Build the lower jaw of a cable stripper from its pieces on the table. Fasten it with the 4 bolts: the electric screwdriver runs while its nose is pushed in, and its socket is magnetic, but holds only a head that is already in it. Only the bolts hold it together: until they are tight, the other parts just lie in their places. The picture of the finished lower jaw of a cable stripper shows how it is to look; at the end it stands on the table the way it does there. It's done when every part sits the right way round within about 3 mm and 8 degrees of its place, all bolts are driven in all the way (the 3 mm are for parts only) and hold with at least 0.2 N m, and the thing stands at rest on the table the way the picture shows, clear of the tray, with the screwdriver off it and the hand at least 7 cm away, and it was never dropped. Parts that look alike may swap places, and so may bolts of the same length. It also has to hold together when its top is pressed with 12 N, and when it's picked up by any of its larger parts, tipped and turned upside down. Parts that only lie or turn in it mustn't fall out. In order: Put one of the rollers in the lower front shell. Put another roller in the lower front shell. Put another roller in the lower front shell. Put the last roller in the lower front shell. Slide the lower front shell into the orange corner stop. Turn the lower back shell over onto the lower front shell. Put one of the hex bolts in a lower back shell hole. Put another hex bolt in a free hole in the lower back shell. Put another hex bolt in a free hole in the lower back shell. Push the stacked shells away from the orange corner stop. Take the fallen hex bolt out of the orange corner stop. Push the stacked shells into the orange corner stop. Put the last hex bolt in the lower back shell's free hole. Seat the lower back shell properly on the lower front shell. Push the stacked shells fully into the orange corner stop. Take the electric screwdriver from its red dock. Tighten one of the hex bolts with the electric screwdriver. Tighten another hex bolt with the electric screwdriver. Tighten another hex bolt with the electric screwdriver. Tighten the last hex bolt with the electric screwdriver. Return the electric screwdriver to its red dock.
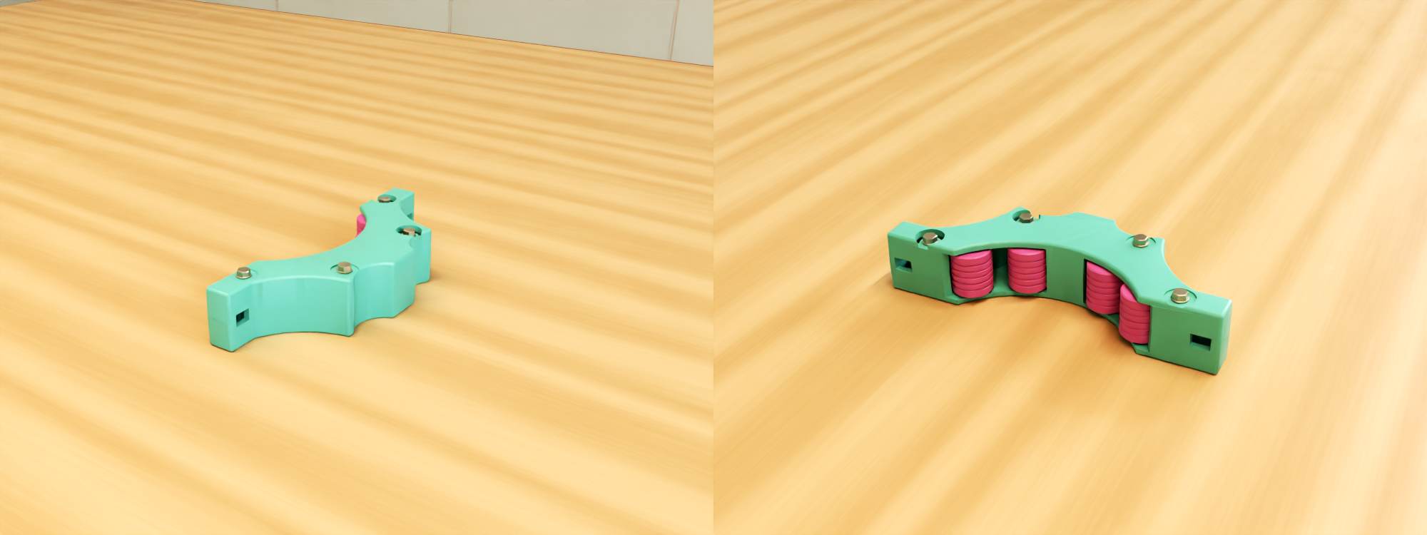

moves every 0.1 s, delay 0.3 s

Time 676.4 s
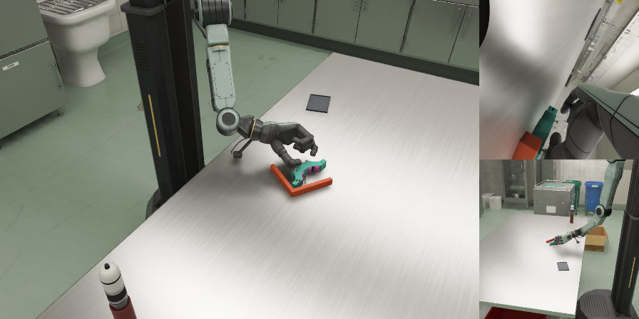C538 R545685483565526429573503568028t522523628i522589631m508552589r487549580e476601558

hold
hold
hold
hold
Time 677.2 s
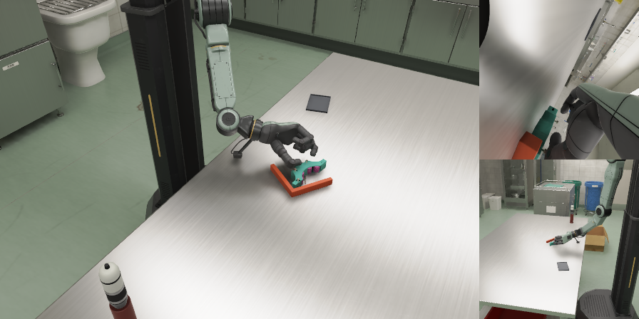C538 R545685483565526429573503568028t522523628i522589631m508552589r487549580e476601558

hold
hold
hold
hold
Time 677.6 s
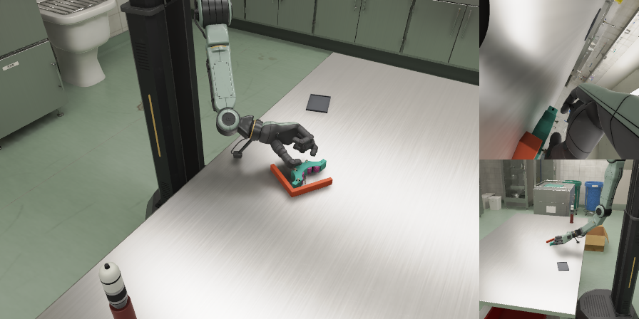C538 R545685483565526429573503568028t522523628i522589631m508552589r487549580e476601558

hold
hold
hold
hold
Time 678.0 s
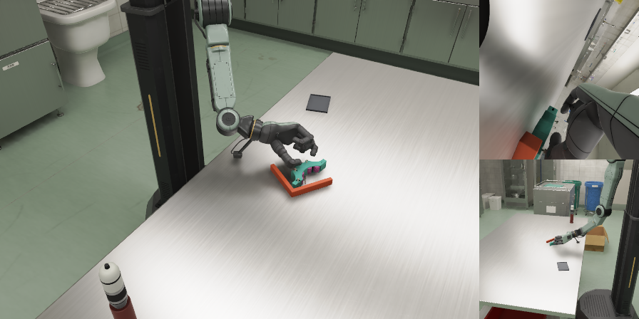C538 R545685483565526429573503568028t522523628i522589631m508552589r487549580e476601558

hold
hold
hold
hold
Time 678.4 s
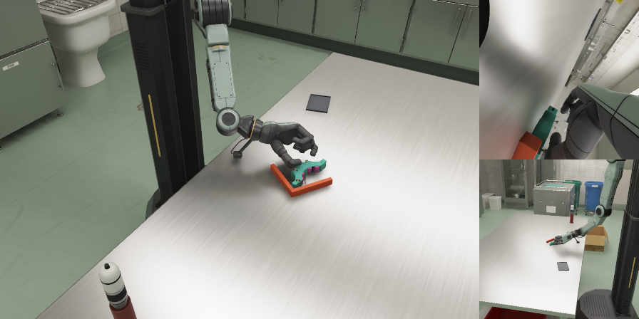C538 R545685483565526429573503568028t522523628i522589631m508552589r487549580e476601558

hold
hold
hold
hold
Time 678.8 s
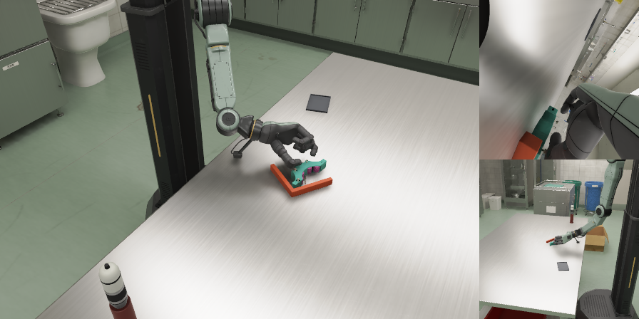C538 R545685483565526429573503568028t522523628i522589631m508552589r487549580e476601558

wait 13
R500499500
R500497500
R500494500
R500492500
R500491500
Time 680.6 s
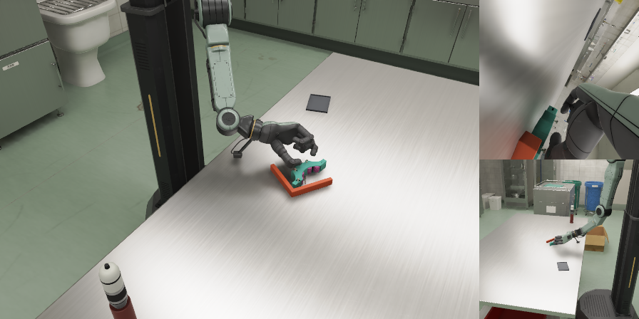C538 R545685483565526429573503568028t522523628i522589631m508552589r487549580e476601558

R500492500
R500493499
hold
hold
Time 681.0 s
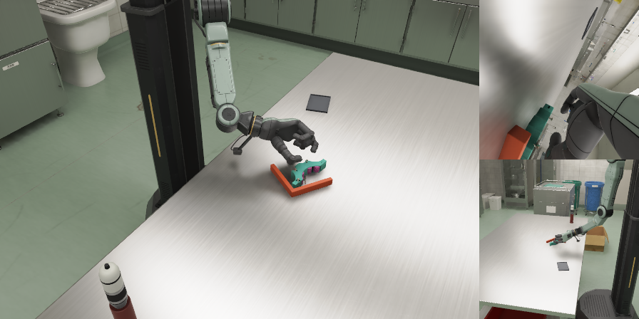C538 R545681483565526429573503568028t522523628i522589631m508552589r487549580e475602563

hold
hold
hold
hold
Rt502505501i500503503
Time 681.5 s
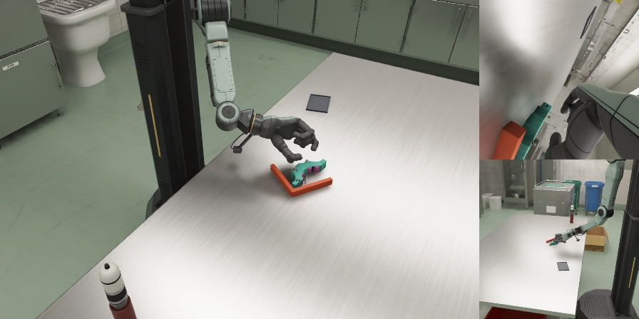C538 R545680483565526429573503568028t522523628i522589631m508552589r487549580e475602563

Rt509524502i502515511m500499497r500499499
Rt515546497i508529514m499498494r500498496
Rt514554489i509532509m499498492r500497493
Rt510542485i511523502m499499494r500498493
Rt505521489i508511500m500498494
Rt502510493i505505500m500498496
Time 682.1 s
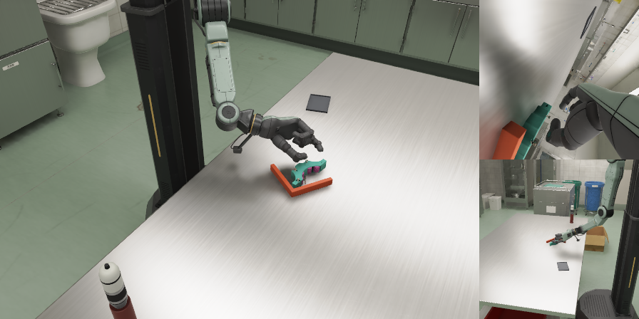C538 R545680482565526429573503568000t536567627i529620646m507551583r487547575e475602563

Rt501506496
hold
Rt500502498
hold
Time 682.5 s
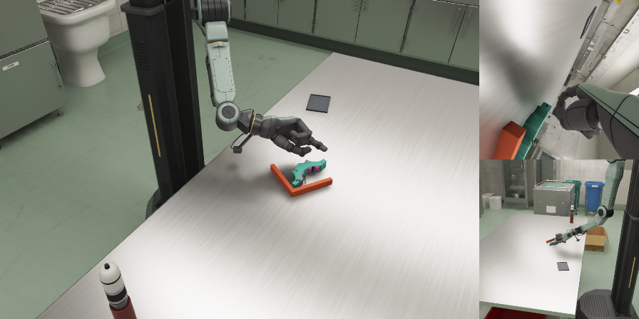C538 R545680482565526429573503568000t541591615i537632645m507549577r487546571e475602563

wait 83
R501499501499499500500
R501497501497498501500
R503494501493496503500
R504491501490493504500
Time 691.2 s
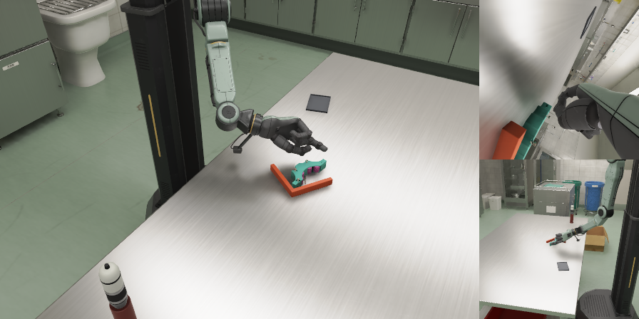C538 R545680483566525429573504569000t541593613i537632646m507549577r487546571e475602563

R505488501488492504500
R506486501487491504500
R507486501486490505500
R507486500485490505500
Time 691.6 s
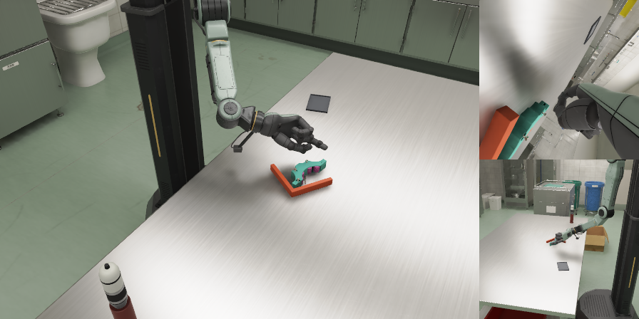C538 R547676483571519432565518574000t541593613i537632646m507549577r487546571e475602566

R506486502486490504500
R505487503486490504500
R505487502486490504500
R506488502486490504500
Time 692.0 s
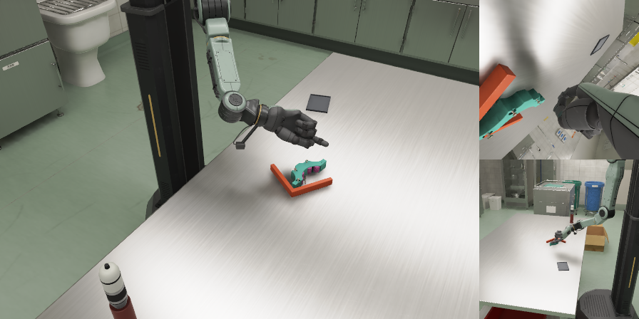C538 R551669484580511441552538576000t541593613i537632646m507549577r487546571e475602567

R506488502486489504500
R505489502486489504500
R505489502486489503500
R506490502486489503500
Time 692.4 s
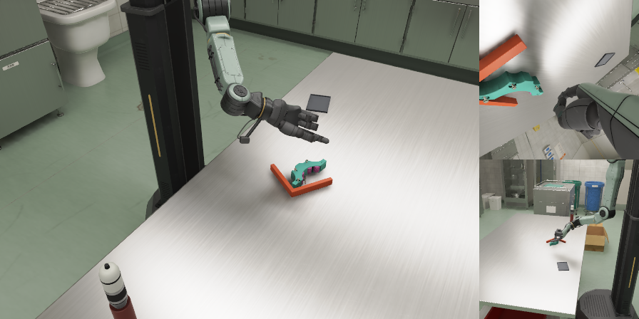C538 R553663486588504453537558573000t541593613i537632646m507549577r487546571e475602568

R505492502487489503500
R505493503487489503500
R504493503487489503500
R504493503486488503500
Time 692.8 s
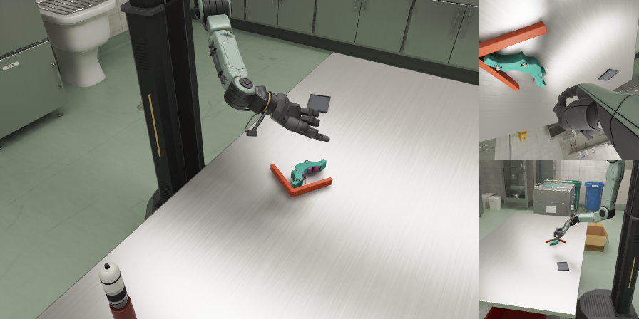C538 R556659487595500468522574564000t541593613i537632646m507549577r487546571e475602567

R504494503486488503500
R504494503487488502500
R503495504487488502500
R502497503487488503500
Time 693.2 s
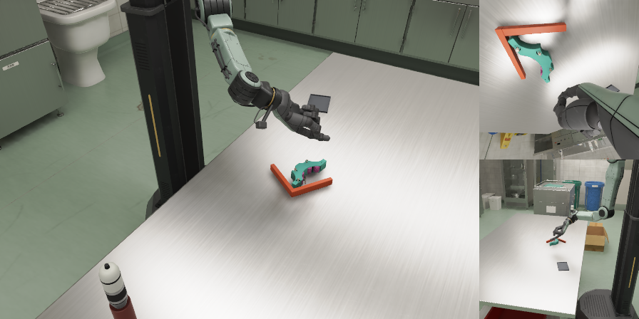C538 R558656489599499485508587549000t541593613i537632646m507549577r487546571e476602566

R502498503488488503500
R502498503488488502500
R502499503487487502500
R501500503487487503500
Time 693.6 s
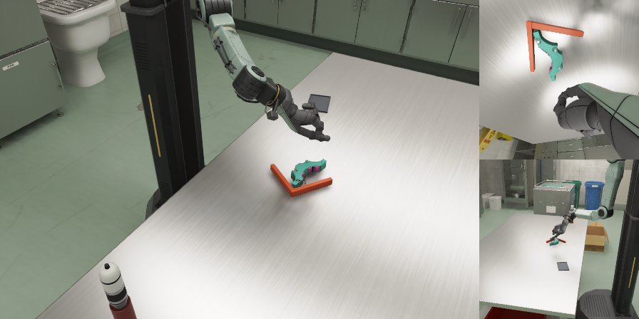C538 R559654492600502504497595532000t541593613i537632646m507549577r487546571e477602564

R501500502488487502500
R501499502488487502500
R500499503488487503500
R500500503488487503500
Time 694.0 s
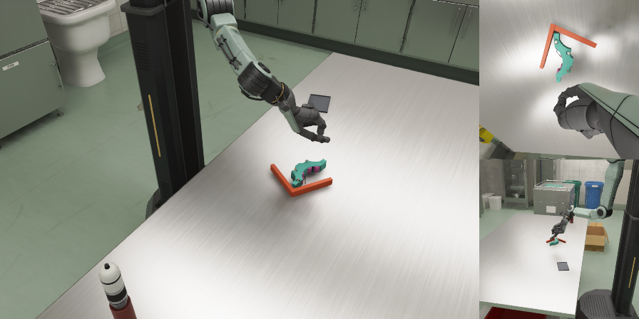C538 R559654493598507520490599513000t541593613i537632646m507549577r487546571e478602562

R500500502489487502500
R499500502489486502500
R498500501489486502500
R498501500489486502500
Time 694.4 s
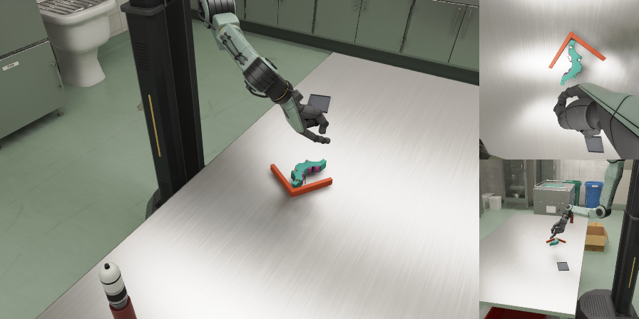C538 R559655495590517540486599490000t541593613i537632646m507549577r487546571e479601559

R498501501489486503500
R498500501489486503500
R497500500490486502500
R497500500490485502500
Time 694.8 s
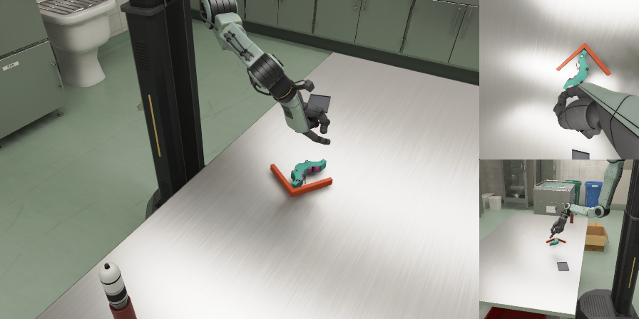C538 R558655497579528555487595471000t541593613i537632646m507549577r487546571e480601557

R496501500490485503500
R495501499490485503500
R495502499490485503500
R495502498491485503500
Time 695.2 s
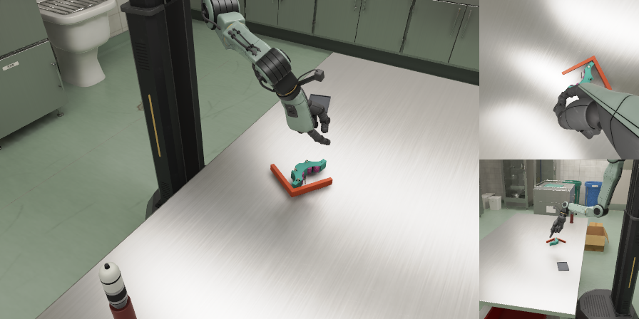C538 R556656497564540565492588454000t541593613i537632646m507549577r487546571e482600555

R495503498491485503500
R494503497491485503500
R493504496491485503500
R493505495491485504500
